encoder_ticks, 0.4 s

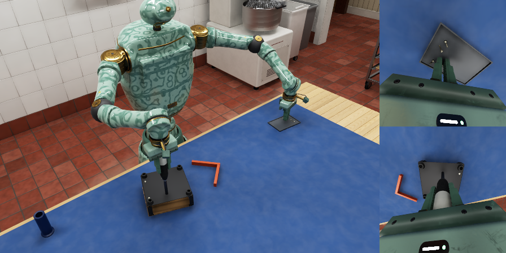R joints 83 38 -60 67 117 -130 -105, 599 -328 212, 0 0 -100, -8 -100 0, 30. L joints 82 60 -103 65 114 -72 -141, 500 503 15, 0 0 -100, 23 -97 0, 6. Torso joints 300. Base. Camera 1365 -722 1008, -67 46 -59, 59 81 -5
2993,2483,1367,2811,3383,569,854,30,2975,2730,880,2788,3343,1227,439,6,300,0,0,2048

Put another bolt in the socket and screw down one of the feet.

2987,2481,1368,2808,3375,575,848,0,2976,2721,880,2788,3342,1225,448,0,300,0,0,2048
